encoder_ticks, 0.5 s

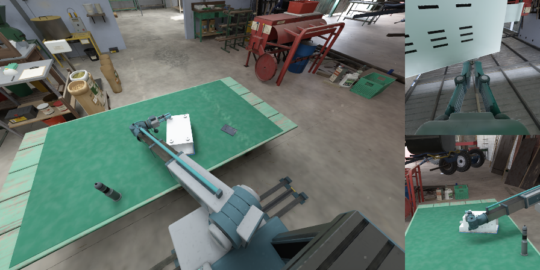R joints -18 78 147 146 -89 -102 -77, 775 2 167, 10 -99 3, 99 10 2, 6. Torso joints 580. Base. Head -28 50. Camera 23 133 806, 57 -31 -76, -47 -88 0
1842,2941,147,146,1032,883,1168,6,580,0,0,2048,1727,2612

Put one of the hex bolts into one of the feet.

1843,2939,147,147,1035,884,1168,0,580,0,0,2048,1727,2612
